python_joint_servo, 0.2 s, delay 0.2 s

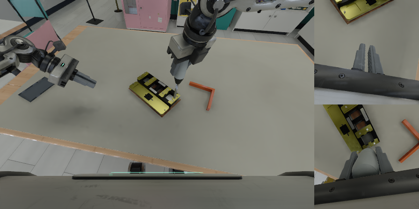R joints 114 34 -106 115 -85 69 -130, 419 -75 210, 22 13 -97, 49 -87 -1, 37. L joints 53 67 -59 89 -59 75 -79, 440 270 117, 0 -71 -71, -100 0 1, 8. Torso joints 365. Base. Head 0 57. Camera 110 0 465, 55 0 -84, 0 -100 0
right.servo_j([1.988, 0.597, -1.858, 2.008, -1.476, 1.212, -2.268])
right.gripper.move(0.037)
left.servo_j([0.934, 1.170, -1.035, 1.551, -1.034, 1.302, -1.380])
left.gripper.move(0.008)
torso.move(0.365)
base.move(0.000, 0.000, 0.000)
head.move(0.000, 0.994)

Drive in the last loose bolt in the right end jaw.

right.servo_j([1.985, 0.614, -1.856, 1.979, -1.465, 1.222, -2.317])
right.gripper.move(0.022)
left.servo_j([0.932, 1.170, -1.035, 1.551, -1.034, 1.300, -1.381])
left.gripper.move(0.009)
